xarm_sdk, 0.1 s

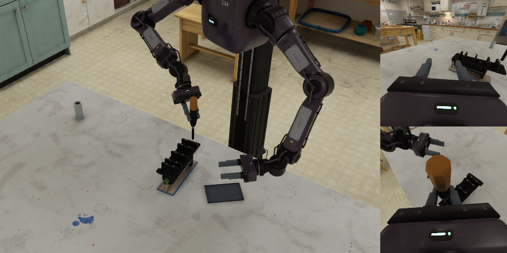R 358 120 247, 20 73 -65, 97 -26 0, 28. L 416 370 167, 81 -58 -8, -58 -81 -5, 60. Base. Camera 1302 1258 1332, -50 -62 -61, -78 62 1
right.set_servo_cartesian([358.4, 119.6, 247.3, -179.8, -49.5, 74.8])
right.set_gripper_position(214)
left.set_servo_cartesian([415.8, 369.7, 167.3, -144.6, -84.6, -70.9])
left.set_gripper_position(465)
base.move(0.0, 0.0, 0.0)

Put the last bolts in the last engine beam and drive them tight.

right.set_servo_cartesian([358.4, 119.9, 247.7, -179.8, -49.6, 74.8])
right.set_gripper_position(3)
left.set_servo_cartesian([415.8, 369.8, 167.0, -144.6, -84.6, -70.8])
base.move(0.0, 0.1, 0.0)
